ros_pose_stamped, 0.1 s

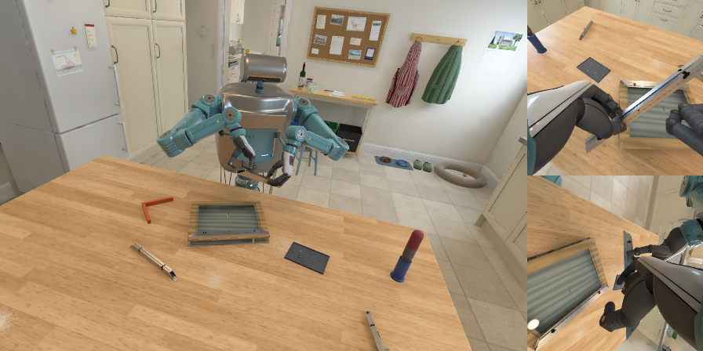R 491 -151 982, 58 -35 -74, 4 92 -40, 25, tips 16 19 107, 17 74 108, 6 44 74. L 489 -21 937, -17 -65 -74, -87 -25 42, 8, tips 15 -33 125, 23 -56 125, 6 -57 125. Base. Camera 1419 -347 1501, -83 27 -48, 25 96 10
right_pose: {position: {x: 0.4909, y: -0.1508, z: 0.9816}, orientation: {x: -0.046, y: 0.930, z: -0.200, w: 0.303}}
right_gripper: {position: 0.0249}
right_thumb: {thumb_x: 0.0158, thumb_y: 0.0191, thumb_z: 0.1068}
right_index: {index_x: 0.0166, index_y: 0.0742, index_z: 0.1076}
right_middle: {middle_x: 0.0060, middle_y: 0.0437, middle_z: 0.0744}
left_pose: {position: {x: 0.4888, y: -0.0215, z: 0.9371}, orientation: {x: 0.784, y: -0.506, z: 0.112, w: 0.342}}
left_gripper: {position: 0.0084}
left_thumb: {thumb_x: 0.0146, thumb_y: -0.0333, thumb_z: 0.1246}
left_index: {index_x: 0.0227, index_y: -0.0560, index_z: 0.1253}
left_middle: {middle_x: 0.0063, middle_y: -0.0574, middle_z: 0.1254}
base: {forward: 0.0000, left: 0.0000, turn_left: 0.000}

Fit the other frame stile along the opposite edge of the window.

right_pose: {position: {x: 0.4894, y: -0.1384, z: 0.9824}, orientation: {x: -0.116, y: 0.909, z: -0.222, w: 0.333}}
right_gripper: {position: 0.0247}
right_thumb: {thumb_x: 0.0159, thumb_y: 0.0190, thumb_z: 0.1067}
right_index: {index_x: 0.0163, index_y: 0.0744, index_z: 0.1068}
right_middle: {middle_x: 0.0060, middle_y: 0.0437, middle_z: 0.0752}
left_pose: {position: {x: 0.4857, y: -0.0266, z: 0.9393}, orientation: {x: 0.786, y: -0.499, z: 0.114, w: 0.348}}
left_gripper: {position: 0.0000}
left_thumb: {thumb_x: 0.0179, thumb_y: -0.0532, thumb_z: 0.1182}
left_index: {index_x: 0.0204, index_y: -0.0417, index_z: 0.1193}
left_middle: {middle_x: 0.0059, middle_y: -0.0516, middle_z: 0.1230}
